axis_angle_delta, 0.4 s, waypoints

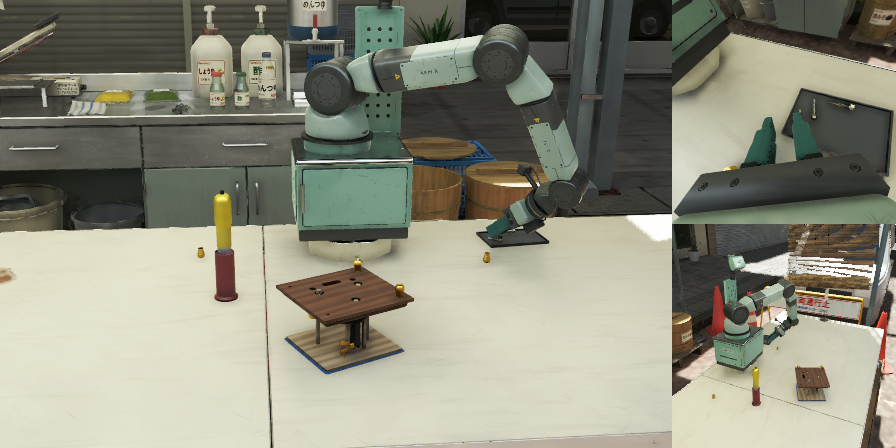R 33 344 47, -61 -48 -63, -61 79 -1, 26. Camera 1838 -210 707, -94 9 -33, 9 100 1

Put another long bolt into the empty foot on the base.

position: -2.2 1.5 -0.4; rotation: 0.36 -0.15 -0.92 3.1
